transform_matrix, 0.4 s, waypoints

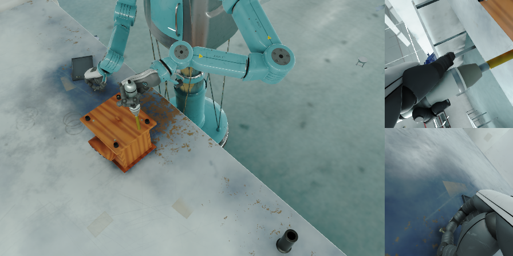R 444 -115 4, 2 -3 -100, 41 -91 3, 0, tips 18 41 106, 19 53 107, 6 45 63. L 552 352 349, 77 52 -37, -58 82 -4, 0, tips 66 -95 79, 21 -30 74, 5 -29 61. Base. Camera 798 879 1042, -40 -43 -80, -74 67 1
right matrix: 0.913 0.407 0.017 0.444 0.407 -0.913 -0.030 -0.115 0.003 0.035 -0.999 0.004; gripper: 0.000; thumb: 0.018 0.041 0.106; index: 0.019 0.053 0.107; middle: 0.006 0.045 0.063
left matrix: -0.280 -0.577 0.767 0.552 -0.247 0.816 0.523 0.352 -0.928 -0.043 -0.371 0.349; gripper: 0.000; thumb: 0.066 -0.095 0.079; index: 0.021 -0.030 0.074; middle: 0.005 -0.029 0.061
base: 0.000 0.000 0.000

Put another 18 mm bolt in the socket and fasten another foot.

right matrix: 0.914 0.406 0.017 0.443 0.407 -0.913 -0.031 -0.115 0.003 0.036 -0.999 0.017; thumb: 0.018 0.042 0.105; index: 0.019 0.051 0.105; middle: 0.006 0.045 0.064
left matrix: -0.283 -0.577 0.766 0.552 -0.249 0.816 0.522 0.352 -0.926 -0.043 -0.375 0.350; thumb: 0.065 -0.096 0.079; index: 0.021 -0.030 0.066; middle: 0.005 -0.035 0.057
